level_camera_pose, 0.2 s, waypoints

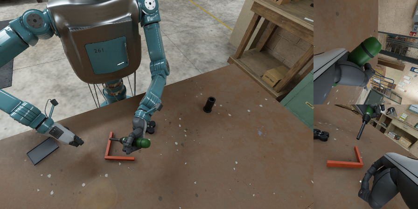R -314 672 315, 23 96 19, 78 -6 -63, 0, tips 17 40 105, 20 52 108, 7 45 63. L -105 518 217, -63 -42 -66, -15 -76 63, 0, tips 35 -64 102, 20 -38 67, 5 -38 66. Base. Camera 744, 2 79 61, 100 -3 0
R422668329523596519578494437000t500500500i500500500m500500500 L474629304437458434485424563000t500500500i500500500m500500500 B500500500

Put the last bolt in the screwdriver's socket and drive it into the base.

R424667329532593517567491427001t501503498i500496498 L474629304437459434485424563000t499499499i502492491m501491492
